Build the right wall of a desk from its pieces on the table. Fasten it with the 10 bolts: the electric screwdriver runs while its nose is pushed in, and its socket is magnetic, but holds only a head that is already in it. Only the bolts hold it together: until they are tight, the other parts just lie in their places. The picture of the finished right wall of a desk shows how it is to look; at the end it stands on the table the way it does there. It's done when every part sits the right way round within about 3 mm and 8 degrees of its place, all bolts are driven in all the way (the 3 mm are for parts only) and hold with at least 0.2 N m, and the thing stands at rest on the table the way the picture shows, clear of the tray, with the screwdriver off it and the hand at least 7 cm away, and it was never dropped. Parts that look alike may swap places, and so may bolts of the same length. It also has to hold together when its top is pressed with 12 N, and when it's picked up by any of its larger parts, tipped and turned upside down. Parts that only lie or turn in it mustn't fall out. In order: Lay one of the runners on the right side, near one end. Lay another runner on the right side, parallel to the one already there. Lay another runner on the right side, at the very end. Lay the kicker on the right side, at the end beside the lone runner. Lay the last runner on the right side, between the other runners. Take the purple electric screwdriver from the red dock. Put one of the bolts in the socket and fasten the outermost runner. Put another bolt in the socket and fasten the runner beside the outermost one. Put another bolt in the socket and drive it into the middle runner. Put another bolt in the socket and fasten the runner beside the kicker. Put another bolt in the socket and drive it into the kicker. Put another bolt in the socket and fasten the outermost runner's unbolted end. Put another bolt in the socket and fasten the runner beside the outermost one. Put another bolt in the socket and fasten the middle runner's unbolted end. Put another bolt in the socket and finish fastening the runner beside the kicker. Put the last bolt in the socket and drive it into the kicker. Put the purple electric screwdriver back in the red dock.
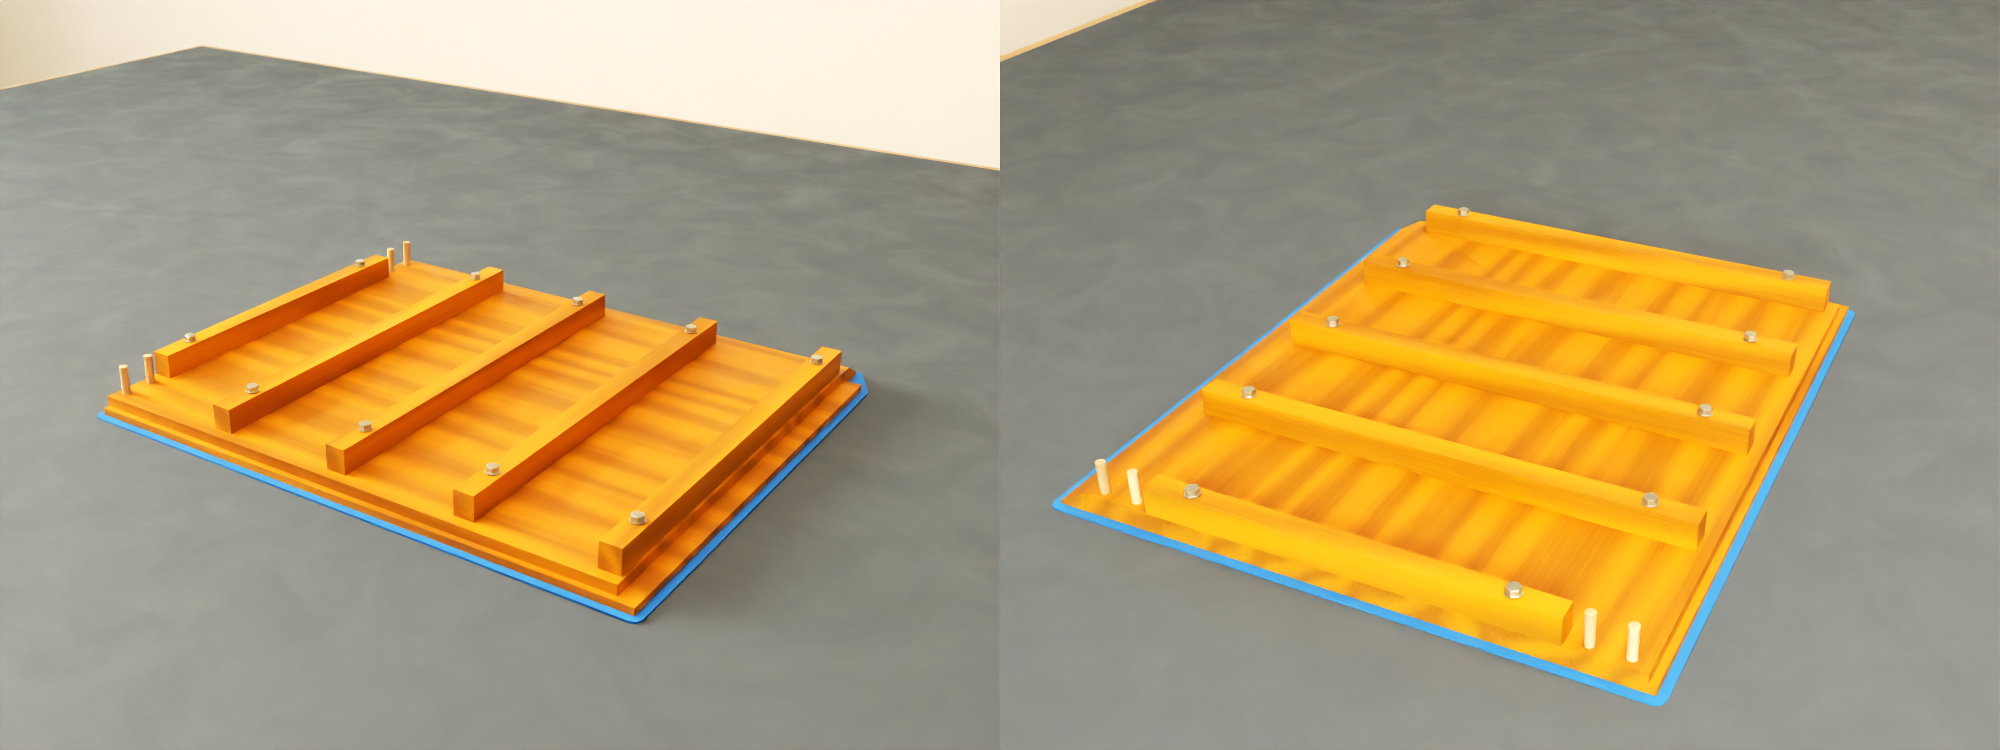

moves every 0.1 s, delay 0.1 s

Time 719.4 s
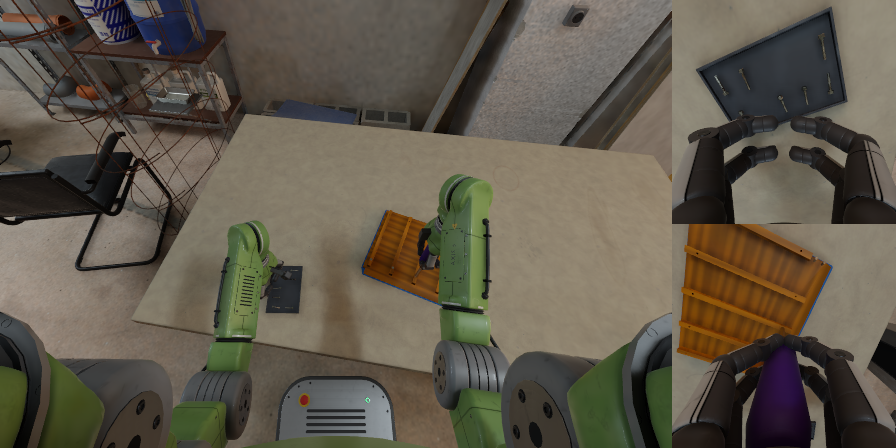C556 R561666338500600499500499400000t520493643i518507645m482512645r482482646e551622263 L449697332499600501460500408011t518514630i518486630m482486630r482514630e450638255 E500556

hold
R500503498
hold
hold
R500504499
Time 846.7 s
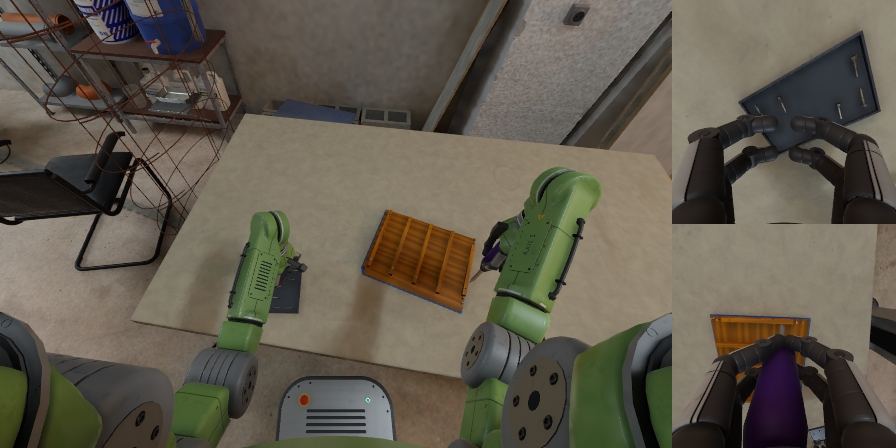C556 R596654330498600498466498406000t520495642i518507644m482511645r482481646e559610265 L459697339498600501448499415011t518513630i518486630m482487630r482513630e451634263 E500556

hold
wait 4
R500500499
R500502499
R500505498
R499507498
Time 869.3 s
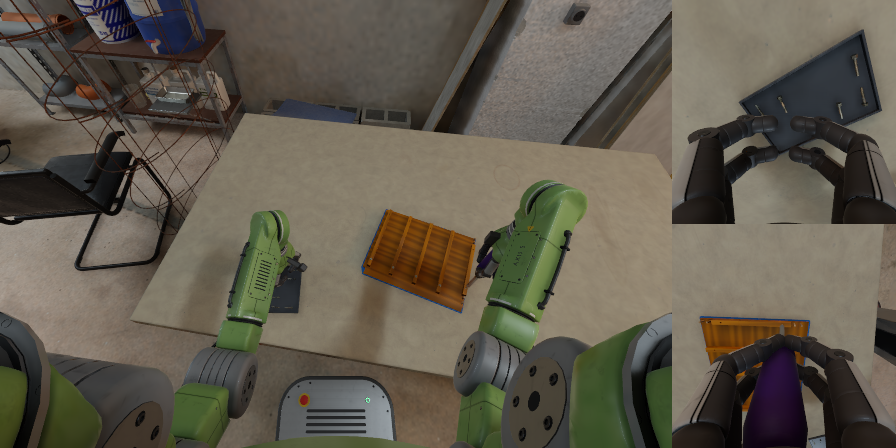C556 R595661328499600498466497406000t520495642i518507644m482511645r482481646e557615262 L459696339498600501447500415011t518513630i518486630m482487630r482513630e451633263 E500556

R499501499
R499500499
R499500499
R500500499
hold
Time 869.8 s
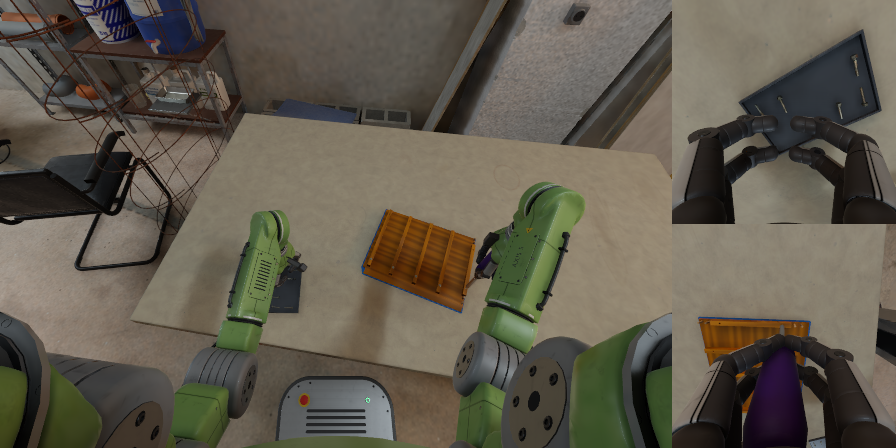C556 R595662328499600498466498406000t520495642i518507644m482511645r482481646e557616262 L459696339498600501447500415011t518513630i518486630m482487630r482513630e451633263 E500556

R499499499
R499500499
hold
R499500499
hold
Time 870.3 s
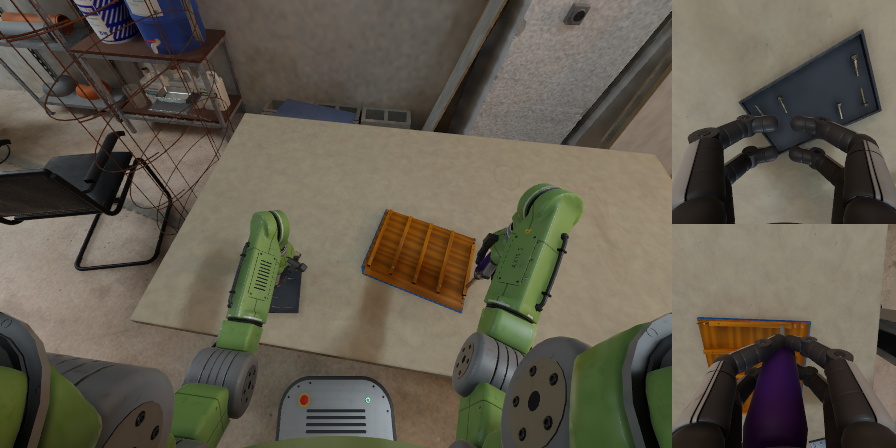C556 R595663328499600498466498406000t520495642i518507644m482511645r482481646e557617262 L459696339498600501447500415011t518513630i518486630m482487630r482513630e451633263 E500556

R499500499
hold
R500499499
hold
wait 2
Re501510502
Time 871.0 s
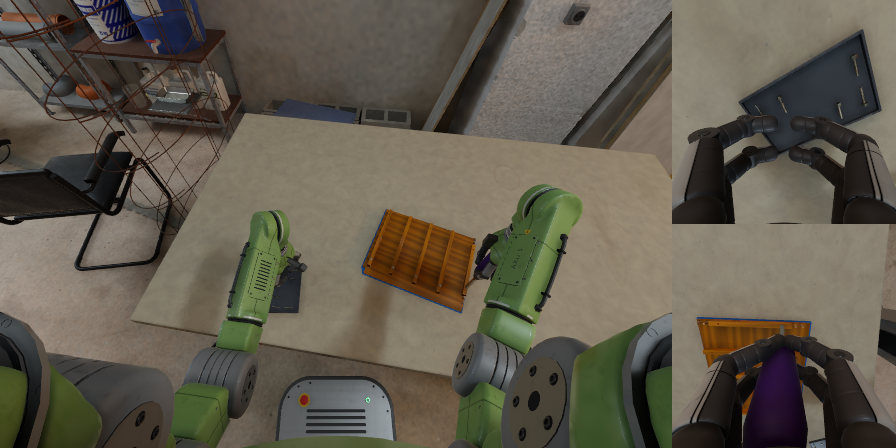C556 R595663328499600498466498406000t520495642i518507644m482511645r482481646e557617262 L459696339498600501447500415011t518513630i518486630m482487630r482513630e451633263 E500556

Le500500500
hold
hold
hold
hold
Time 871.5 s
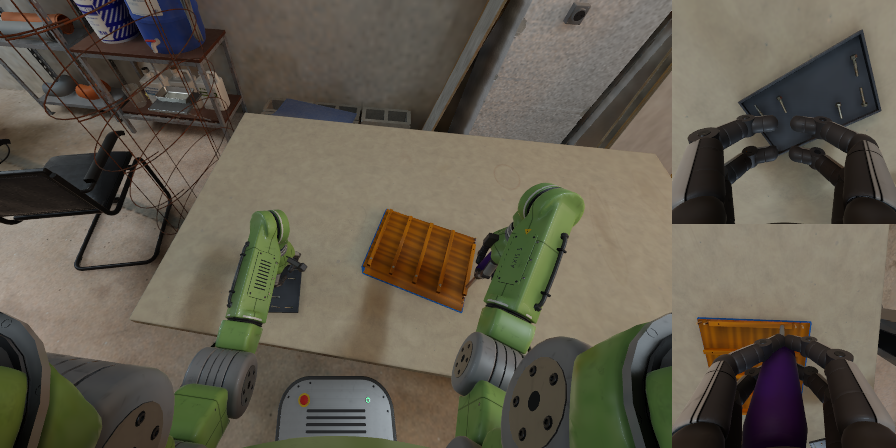C556 R595662328499600498466498406000t520495642i518507644m482511645r482481646e558618263 L459695339498600501447500415011t518513630i518486630m482487630r482513630e451632263 E500556

hold
hold
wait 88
R499498499
R499496499
hold
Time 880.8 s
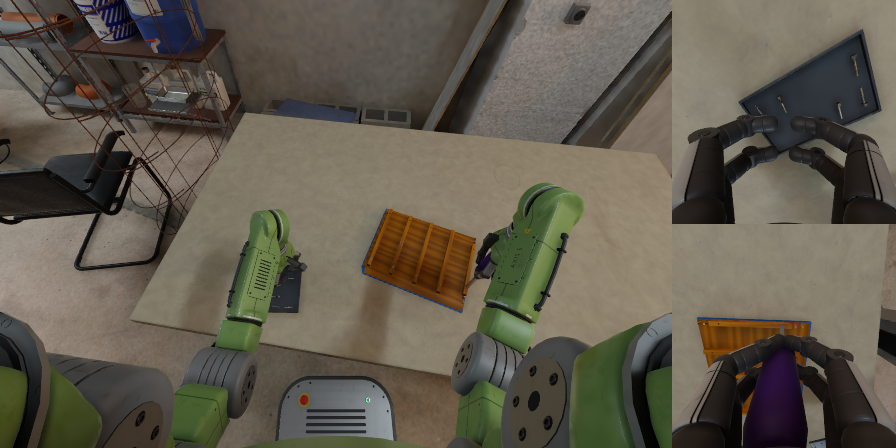C556 R595662328499600498466498406000t520495642i518507644m482511645r482481646e558618263 L459695339498600501447500415011t518513630i518486630m482487630r482513630e451632263 E500556

R500497500
hold
hold
R499499499
R499500499
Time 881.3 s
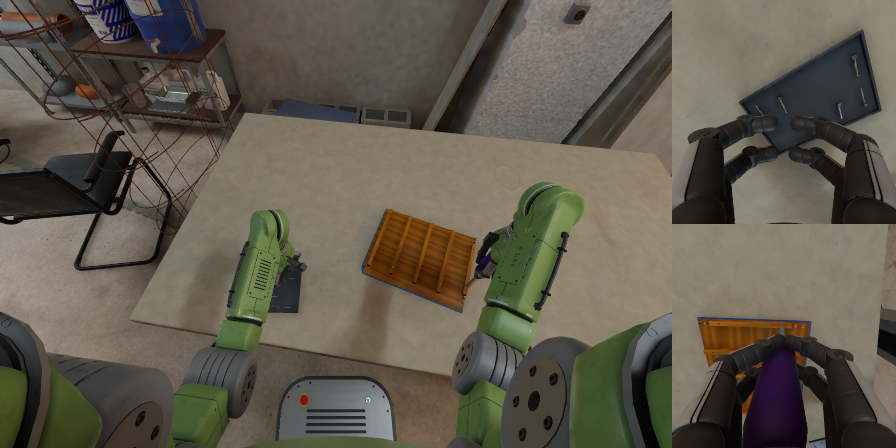C556 R595662328499600498466497406000t520495642i518507644m482511645r482481646e558618263 L459695339498600501447500415011t518513630i518486630m482487630r482513630e451632263 E500556

R499500499
R500500499
R500500499
hold
hold
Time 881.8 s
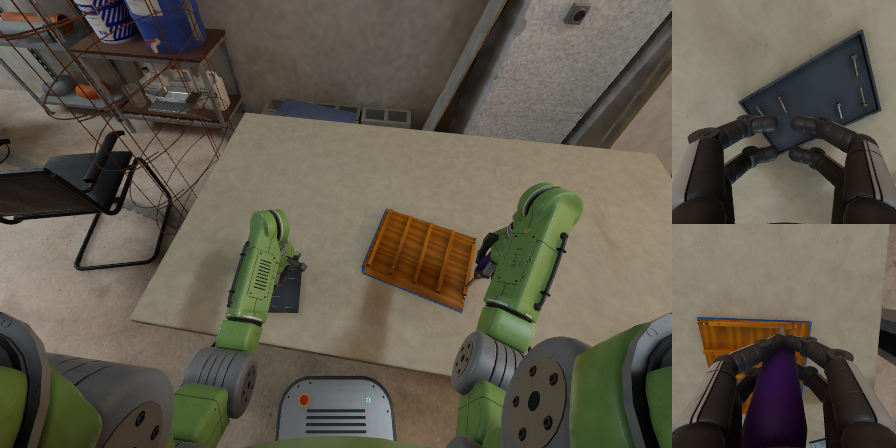C556 R595663328499600498466498406000t520495642i518507644m482511645r482481646e558618263 L459695340498600501447500415011t518513630i518486630m482487630r482513630e451632263 E500556

hold
hold
hold
hold
hold
Re501508501
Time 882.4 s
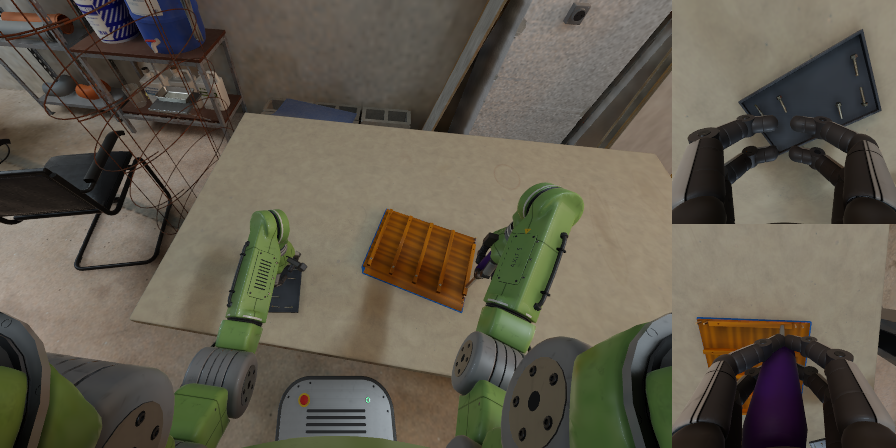C556 R595663328499600498466497406000t520495642i518507644m482511645r482481646e558618263 L459695340498600501447500415011t518513630i518486630m482487630r482513630e451632263 E500556

Le500500500
hold
hold
hold
hold
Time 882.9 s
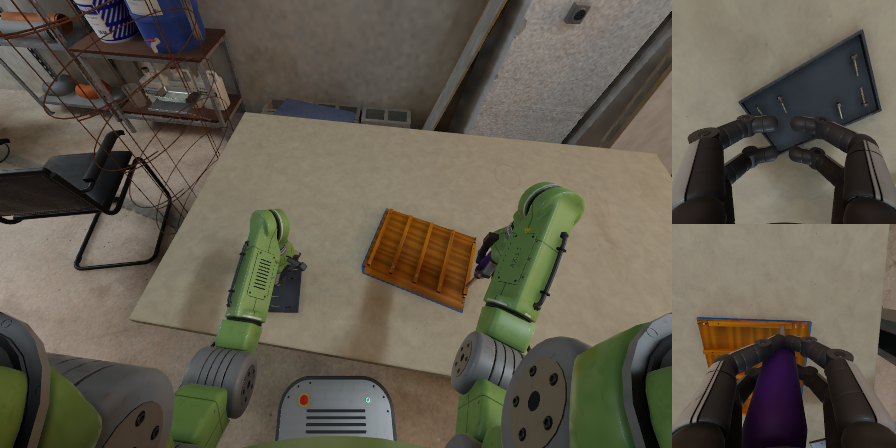C556 R595662328499600498466498406000t520495642i518507644m482511645r482481646e558619263 L459695340498600501447500415011t518513630i518486630m482487630r482513630e451632263 E500556

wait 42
R499501499
R499502499
R500503499
hold
R500502499
R500503499
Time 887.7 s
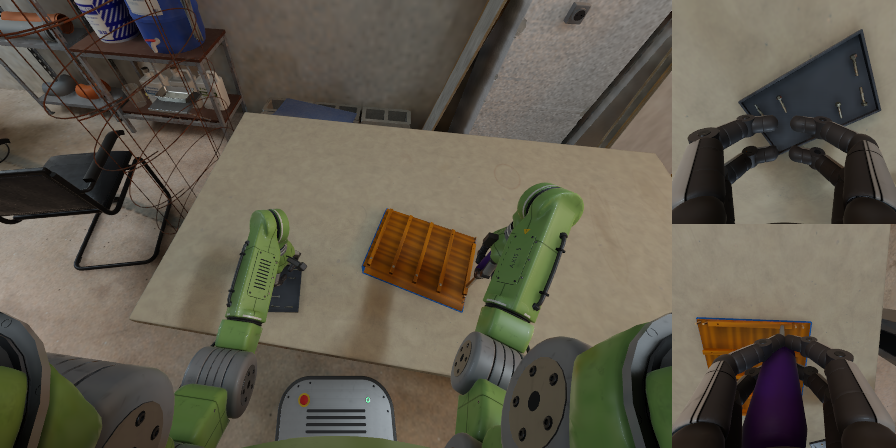C556 R595663329499600498466498406000t520495642i518507644m482511645r482481646e558619264 L459695340498600501447500415011t518513630i518486630m482487630r482513630e452632263 E500556

hold
hold
hold
R499503499
hold
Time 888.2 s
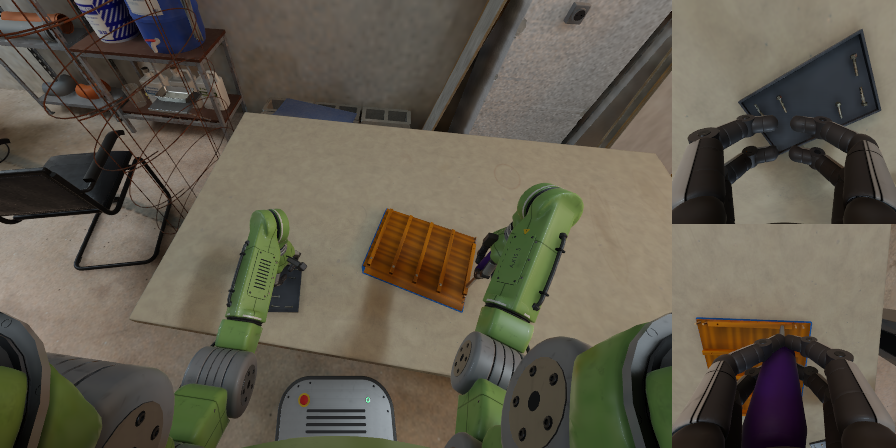C556 R595663329499600498466498406000t520495642i518507644m482511645r482481646e558619264 L459695340498600501447500415011t518513630i518486630m482487630r482513630e452632263 E500556

R500503499
R500503499
hold
hold
R500504499
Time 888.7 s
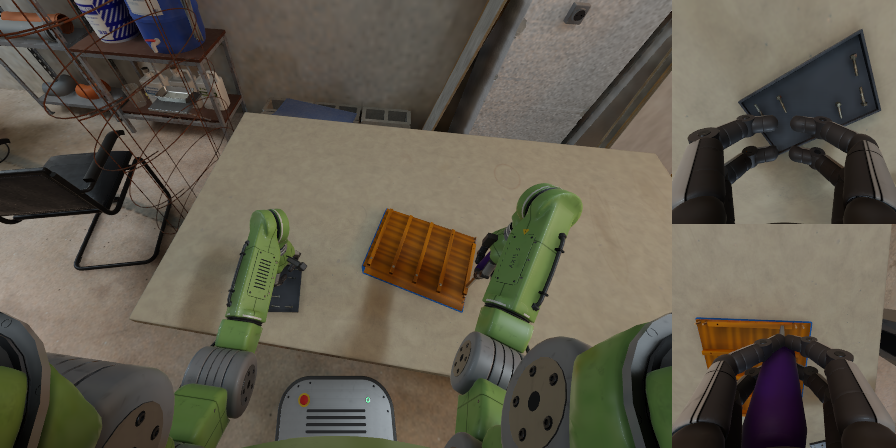C556 R595663329499600498466498406000t520495642i518507644m482511645r482481646e558620264 L459695340498600501447500415011t518513630i518486630m482487630r482513630e452632263 E500556

hold
hold
hold
hold
hold
